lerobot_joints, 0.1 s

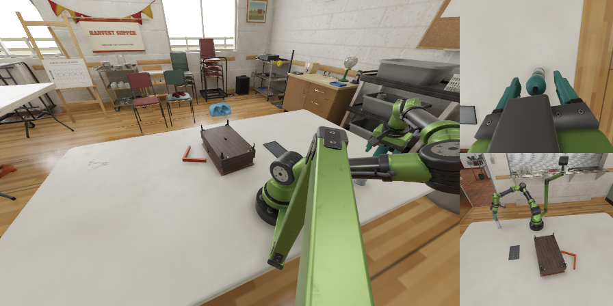R joints 23 -59 -82 109 -93 80 10, -335 -301 173, -20 -31 -93, -84 54 0, 70. Camera 16 421 561, 33 -73 -60, -91 -41 0
{"j1.pos": 22.6, "j2.pos": -59.1, "j3.pos": -82.3, "j4.pos": 109.0, "j5.pos": -93.0, "j6.pos": 80.4, "j7.pos": 10.3, "grip.pos": 74}

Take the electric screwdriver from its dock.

{"j1.pos": 21.3, "j2.pos": -60.3, "j3.pos": -84.7, "j4.pos": 109.4, "j5.pos": -94.6, "j6.pos": 78.3, "j7.pos": 12.2, "grip.pos": 74}
